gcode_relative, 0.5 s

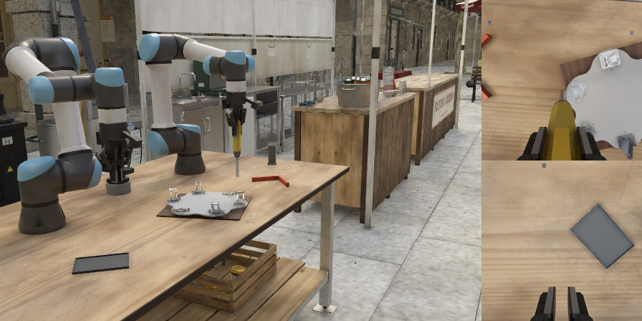R 429 -430 232, 0 -1 -100, 0 -100 1, 12. L 473 176 270, -1 2 -100, 7 -100 -2, 29. Camera 1423 -1412 576, -49 84 -23, 86 50 -2

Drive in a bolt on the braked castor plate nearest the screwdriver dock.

T1 G91 G1 X0.0 Y-0.1 Z0.0
T2 G91 G1 X4.4 Y-24.2 Z-12.7 A0.4 B-0.3 C0.0 S15.3
